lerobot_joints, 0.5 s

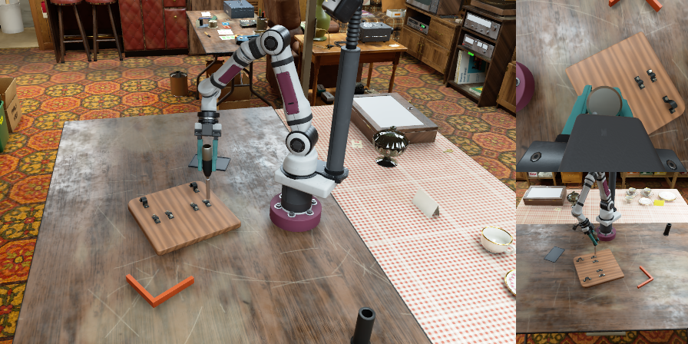R joints 83 14 123 -129 -70 66, 142 -252 177, 42 24 -87, 50 -86 0, 32. Camera 1142 506 932, -74 -42 -52, -51 86 3
{"j1.pos": 82.9, "j2.pos": 14.1, "j3.pos": 123.1, "j4.pos": -128.9, "j5.pos": -69.9, "j6.pos": 65.8, "grip.pos": 40}

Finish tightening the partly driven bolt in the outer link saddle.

{"j1.pos": 82.8, "j2.pos": 16.3, "j3.pos": 124.2, "j4.pos": -128.9, "j5.pos": -66.4, "j6.pos": 62.6, "grip.pos": 0}
